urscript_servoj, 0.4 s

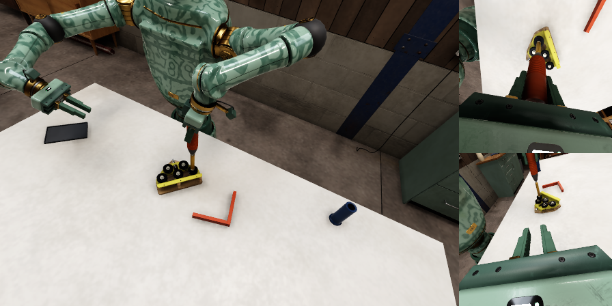R joints 87 37 -83 76 -60 83 -108, 534 -75 198, -28 86 -42, 95 30 -2, 22. L joints -21 122 29 118 -79 71 118, 444 288 226, 5 -24 -97, 98 18 1, 36. Torso joints 254. Base. Camera 851 551 711, -63 -20 -75, -44 88 14
servoj([1.5230, 0.6512, -1.4424, 1.3267, -1.0464, 1.4565, -1.8836]) # right
rq_move(205) # right
servoj([-0.3580, 2.1339, 0.4980, 2.0582, -1.3740, 1.2383, 2.0590]) # left
rq_move(171) # left
set_torso([0.254])
set_base([0.000, 0.000, 0.0000])

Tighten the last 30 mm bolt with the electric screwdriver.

servoj([1.5260, 0.6529, -1.4422, 1.3319, -1.0473, 1.4546, -1.8781]) # right
servoj([-0.2650, 2.2209, 0.3900, 2.0523, -1.2585, 1.1896, 2.0083]) # left
rq_move(193) # left
set_base([0.000, 0.000, 0.0002])
